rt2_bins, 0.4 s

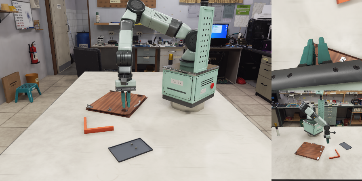R 102 393 89, -10 6 -99, 57 82 -1, 12. Camera -597 1012 487, 67 -66 -33, -70 -72 1

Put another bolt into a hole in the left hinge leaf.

0 71 173 113 123 118 151 222
